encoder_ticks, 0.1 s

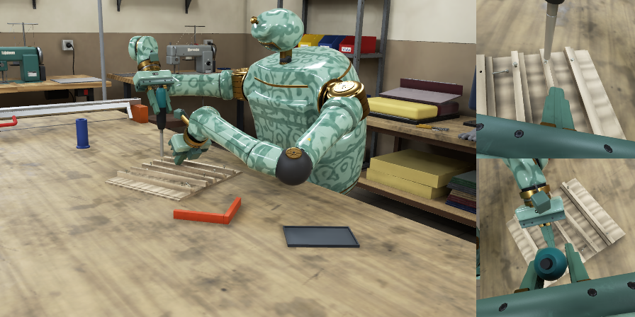R joints 104 48 -56 107 -103 108 -62, 533 -141 188, 0 57 -82, 100 0 0, 29. L joints 85 20 -69 106 -122 73 -34, 508 -92 37, 0 -72 -69, -100 1 -1, 0. Torso joints 117. Base. Camera 1206 1175 439, -57 -78 -26, -81 58 2
3227,2594,1416,3262,872,3273,1345,29,3014,2280,1266,3259,658,2877,1664,0,117,0,0,2048

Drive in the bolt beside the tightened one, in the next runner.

3223,2595,1416,3264,871,3269,1344,1,3012,2276,1257,3252,654,2880,1663,0,117,0,0,2048
